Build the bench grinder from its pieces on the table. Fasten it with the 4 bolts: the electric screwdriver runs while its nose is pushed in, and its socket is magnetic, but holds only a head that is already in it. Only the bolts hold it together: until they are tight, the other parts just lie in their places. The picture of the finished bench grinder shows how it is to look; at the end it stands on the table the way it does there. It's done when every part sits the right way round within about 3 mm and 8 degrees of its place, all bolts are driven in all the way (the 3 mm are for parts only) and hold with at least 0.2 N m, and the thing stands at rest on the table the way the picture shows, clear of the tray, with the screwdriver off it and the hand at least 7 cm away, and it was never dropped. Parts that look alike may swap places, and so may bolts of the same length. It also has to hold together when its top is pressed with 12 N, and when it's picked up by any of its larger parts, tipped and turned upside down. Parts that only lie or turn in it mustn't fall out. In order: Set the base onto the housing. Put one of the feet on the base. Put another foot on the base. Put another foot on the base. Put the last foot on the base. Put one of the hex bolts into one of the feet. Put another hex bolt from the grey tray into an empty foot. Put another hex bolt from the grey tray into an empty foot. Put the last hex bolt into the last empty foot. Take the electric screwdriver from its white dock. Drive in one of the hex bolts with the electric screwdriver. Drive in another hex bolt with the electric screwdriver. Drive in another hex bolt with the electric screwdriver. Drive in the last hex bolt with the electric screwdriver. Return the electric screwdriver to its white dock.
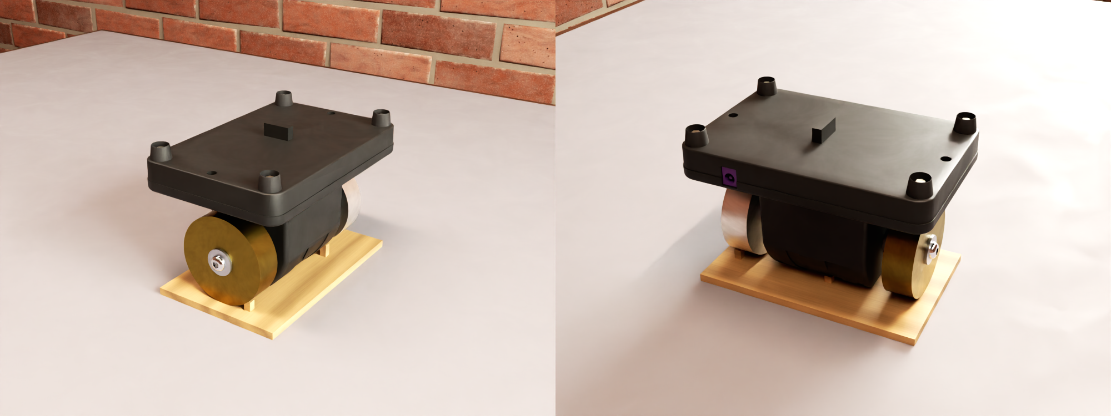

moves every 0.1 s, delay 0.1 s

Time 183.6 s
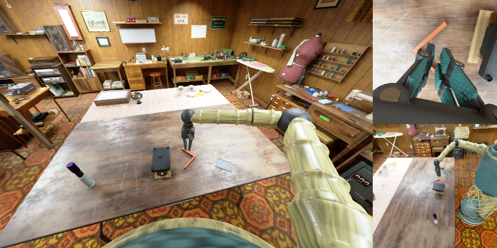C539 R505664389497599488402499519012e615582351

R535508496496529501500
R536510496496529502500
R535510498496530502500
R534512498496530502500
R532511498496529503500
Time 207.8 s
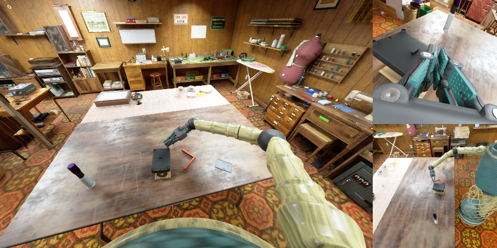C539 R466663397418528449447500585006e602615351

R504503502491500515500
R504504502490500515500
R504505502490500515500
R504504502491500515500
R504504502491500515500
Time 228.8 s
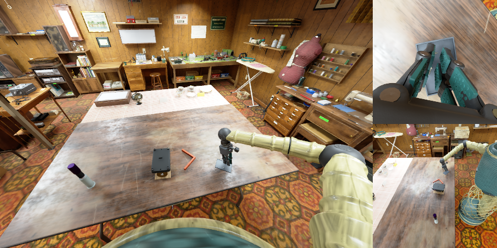C539 R574696380521594474423499436012e649604321

R499505499500499499500
R499505499
R499505499
R500505500
R500504500
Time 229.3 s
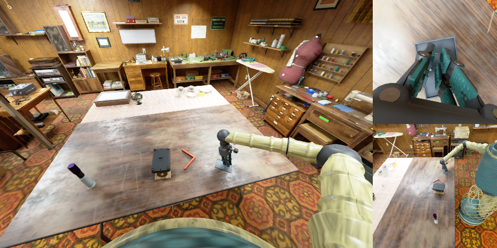C539 R573699379523594474424500435012e648605322

R500504500
R499503500
R499503500
R500500500
hold
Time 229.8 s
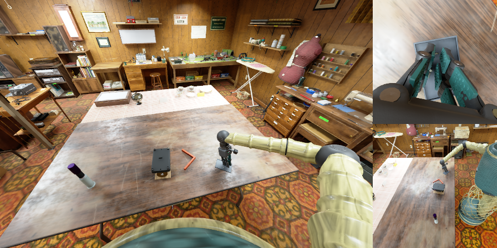C539 R573700380522594474424500435012e648605322

hold
hold
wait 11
R499500500500500500494
R499500500500500500494
R500500499500500500495
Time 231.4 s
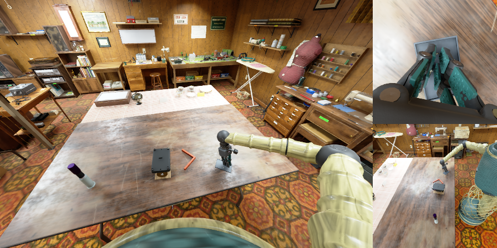C539 R573700380522594474424500435007e648605322

hold
hold
R499500500
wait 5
Re496477510
hold
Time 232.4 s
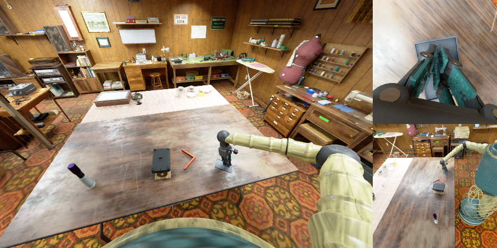C539 R573700380522594474424500435006e647601324

hold
R500500499
hold
hold
hold
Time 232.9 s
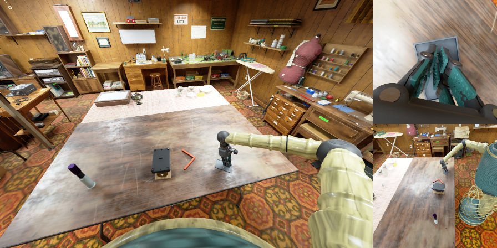C539 R573701380522594474424500435006e647600324

hold
hold
hold
hold
hold
hold
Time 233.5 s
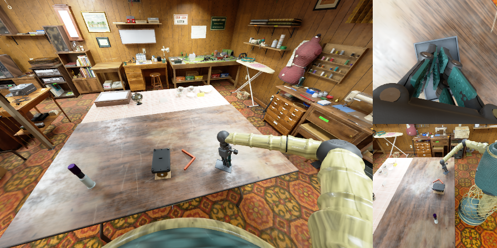C539 R574701380522594474424500435006e647600324

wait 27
R500496500
R500491500
R498483506
R494476516500498499500
R488471526499494499500
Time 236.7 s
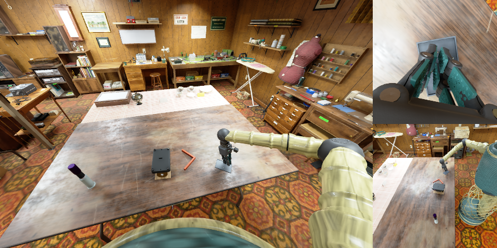C539 R573694383523594475425500434006e646597326

R481467531498490498500
R475465530497484497500e473488527
R470465526497478496500
R467469522497474495500
R465473518498472494500
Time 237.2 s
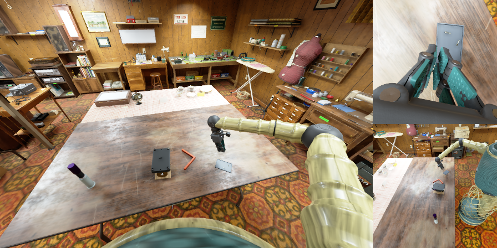C539 R559676398536591480451500413006e631589340

R463478513498471494500
R462480510499471494500e463473524
R462484507499471494500
R460486506500471494500
R458489503500471494500
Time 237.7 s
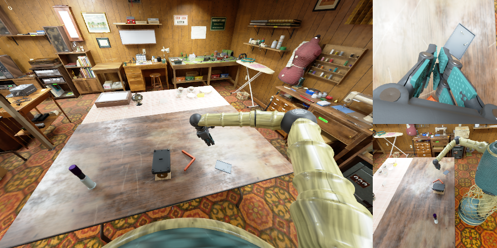C539 R539668403551586502505500400006e612580353

R458487501501471494500
R457487498502471494500
R457488496503471495500
R457490495503471495500e475487508
R457492494504472495500
